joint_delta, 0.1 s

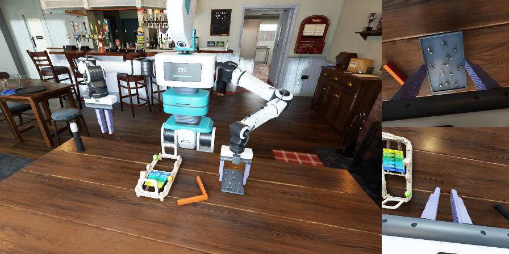R joints 100 59 -96 107 96 -91 48, 440 -287 248, 0 0 -100, 0 -100 0, 27. L joints 57 58 -78 102 70 -78 44, 426 307 50, 0 0 -100, 0 100 0, 96. Torso joints 408. Base. Camera 1101 245 644, -88 -18 -45, -20 98 1

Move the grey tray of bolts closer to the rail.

R500502500501500500500500 L484499496485489520491490
